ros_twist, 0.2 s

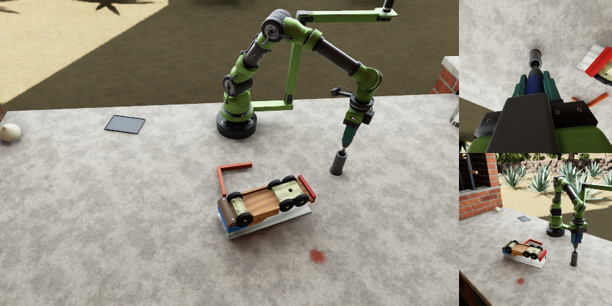R 280 349 941, 0 0 -100, 78 -63 0, 33. Camera 1060 -115 1685, -70 6 -71, 7 100 1

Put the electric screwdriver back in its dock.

twist: {linear: {x: 0.000, y: -0.004, z: -0.101}, angular: {x: 0.00, y: 0.00, z: 0.00}}
gripper: {position: 0.000}
